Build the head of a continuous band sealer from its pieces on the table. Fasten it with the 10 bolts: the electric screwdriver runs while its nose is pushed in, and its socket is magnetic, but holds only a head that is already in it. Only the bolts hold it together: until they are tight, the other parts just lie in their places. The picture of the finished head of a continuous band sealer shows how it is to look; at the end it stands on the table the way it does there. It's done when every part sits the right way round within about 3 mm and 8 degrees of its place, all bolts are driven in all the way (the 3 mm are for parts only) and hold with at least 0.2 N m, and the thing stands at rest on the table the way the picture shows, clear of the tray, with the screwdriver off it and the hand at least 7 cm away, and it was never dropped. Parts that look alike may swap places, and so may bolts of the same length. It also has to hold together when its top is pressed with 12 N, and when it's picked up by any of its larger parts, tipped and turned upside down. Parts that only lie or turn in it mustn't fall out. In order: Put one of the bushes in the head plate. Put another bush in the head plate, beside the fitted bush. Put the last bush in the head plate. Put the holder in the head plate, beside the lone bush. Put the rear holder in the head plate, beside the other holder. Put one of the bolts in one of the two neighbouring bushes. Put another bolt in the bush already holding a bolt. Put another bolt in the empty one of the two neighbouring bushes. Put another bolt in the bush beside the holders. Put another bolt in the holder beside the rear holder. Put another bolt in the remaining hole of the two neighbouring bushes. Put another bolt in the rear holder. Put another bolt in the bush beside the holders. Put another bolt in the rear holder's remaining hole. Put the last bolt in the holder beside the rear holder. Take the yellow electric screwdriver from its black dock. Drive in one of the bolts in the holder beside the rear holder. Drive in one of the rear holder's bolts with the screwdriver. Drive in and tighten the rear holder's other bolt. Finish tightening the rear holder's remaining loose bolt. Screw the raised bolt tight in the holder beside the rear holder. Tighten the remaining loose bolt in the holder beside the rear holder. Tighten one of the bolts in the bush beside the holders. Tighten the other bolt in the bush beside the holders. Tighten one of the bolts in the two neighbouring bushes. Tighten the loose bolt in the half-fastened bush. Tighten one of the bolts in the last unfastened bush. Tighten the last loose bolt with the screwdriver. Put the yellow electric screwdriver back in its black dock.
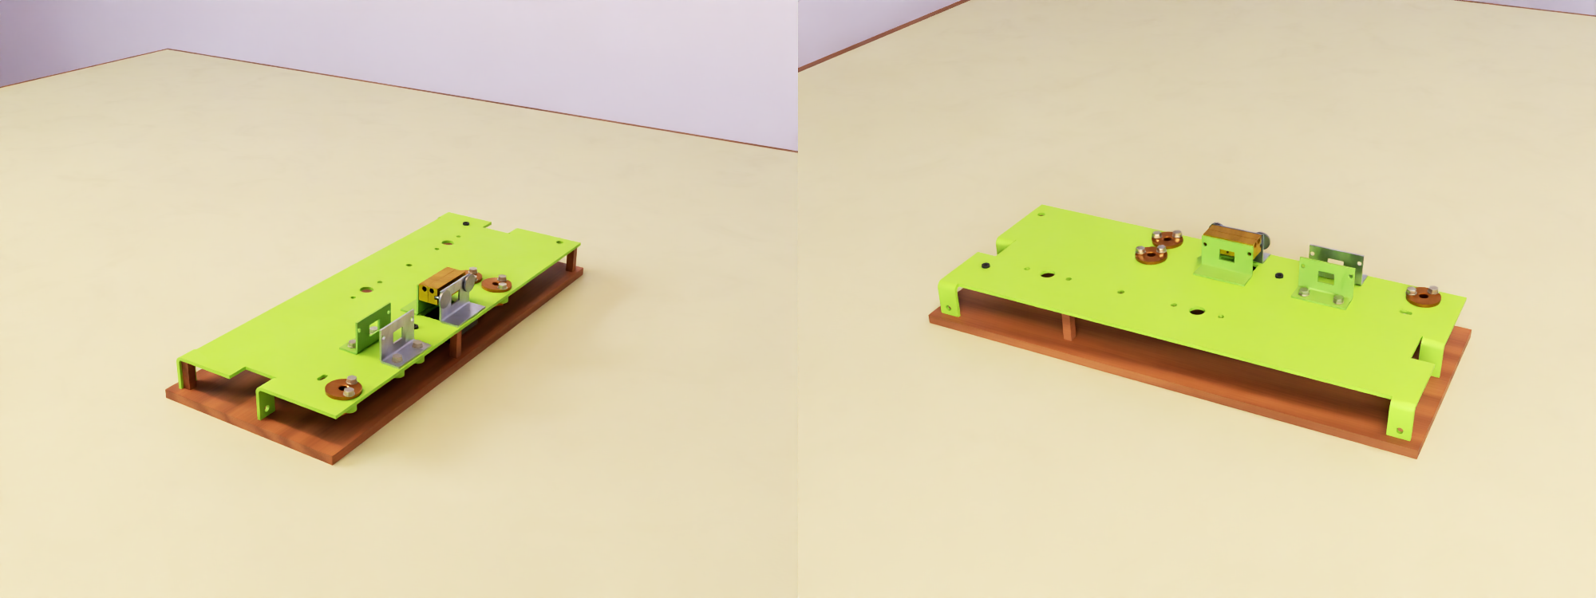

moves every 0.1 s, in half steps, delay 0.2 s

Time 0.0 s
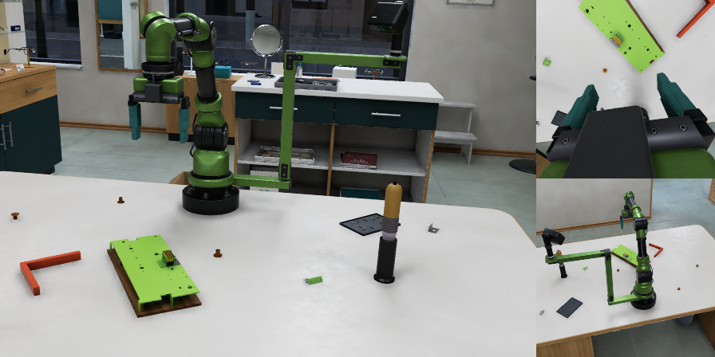C519 R448583546500600500401500513094e462533622

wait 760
R500498500
R500492500
R505494504500494500460
R513510509500484500460
R524534515500476500460
R530560520500466500500
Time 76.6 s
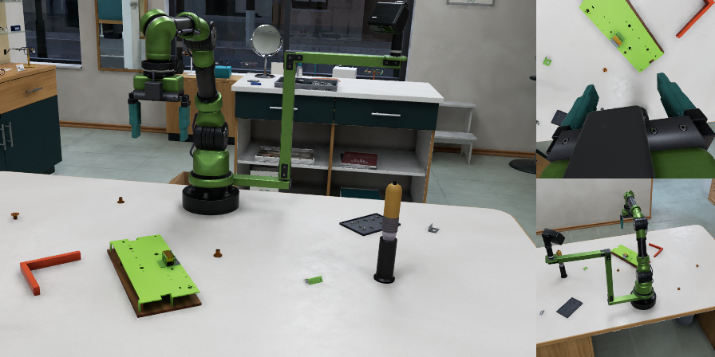C519 R448582546500600500401500512094e462533623

R534580524500460500460
R537588527500458500465
R537588527500456500500
R537586527500458500500
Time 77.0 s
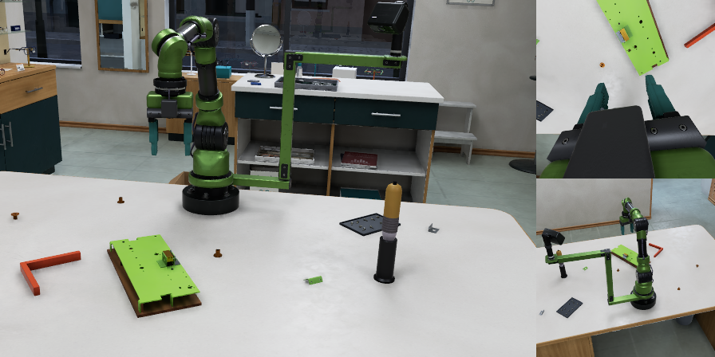C519 R453592550500600500400500492060e463531628

R537586527500458500500
R536588526500458500500
R537588524500458500500
R537588527500458500500
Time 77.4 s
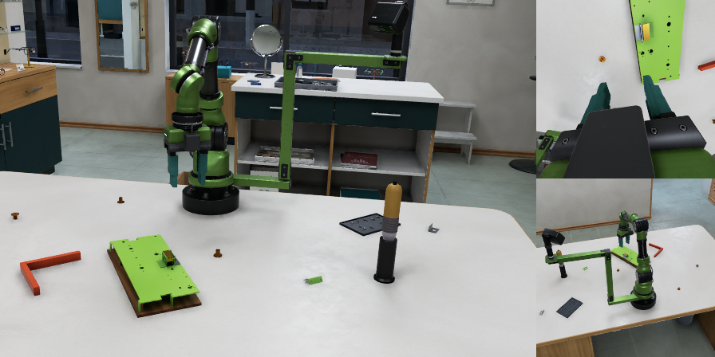C519 R462613556500600500410500457052e464530630

R537588527501458498500
R536586526501458498500
R533580523500462500500
R525566517498472499500
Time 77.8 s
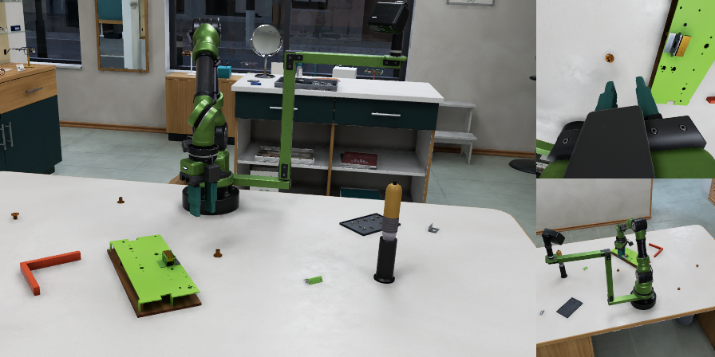C519 R470633562500600500428500431032e465531626

R516550512498482499500
R506530505
R502516501
hold
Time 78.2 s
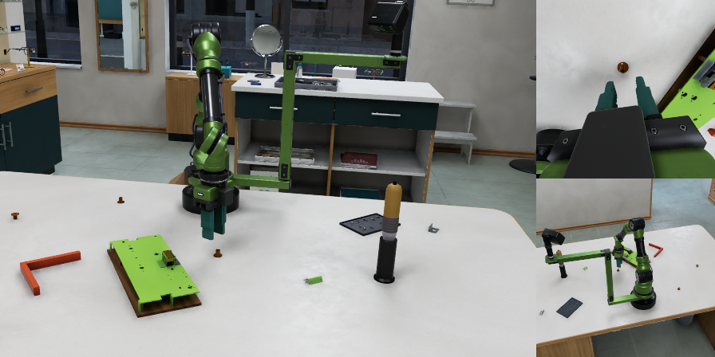C519 R476647566500600500445500417032e465534619

hold
hold
hold
hold
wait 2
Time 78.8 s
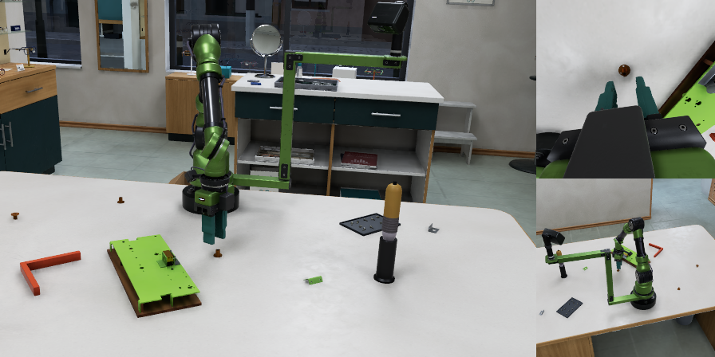C519 R476649566500600500445500416032e466535618

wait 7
R500504500
R500510500
R500518500
R500524500
R500526500
R502522501
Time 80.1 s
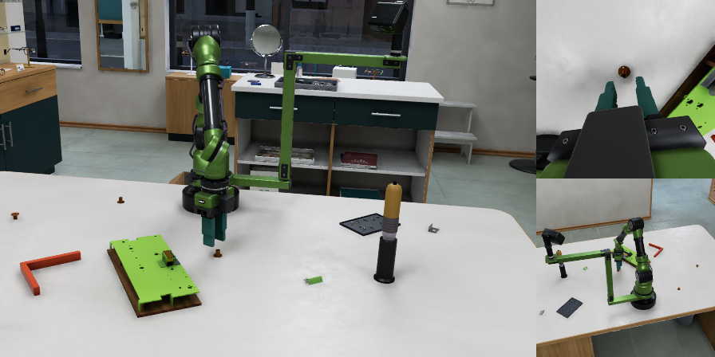C519 R476652566500600500445500416032e466536616

R502512501
R500504500
hold
R501500498500500500497
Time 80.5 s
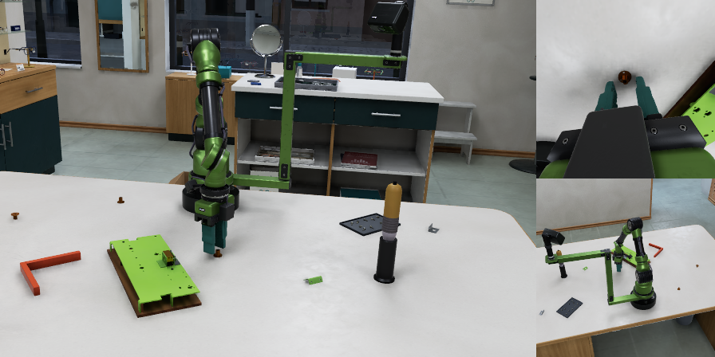C519 R476656566500600500445500416032e466537613

hold
R500500500
hold
R500500500500500500497
R500500500
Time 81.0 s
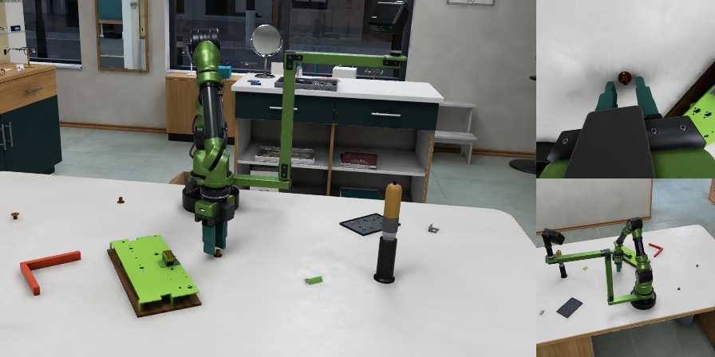C519 R476656566500600500445500416029e466537613

R500500500500500500497
hold
R500500500500500500497
hold
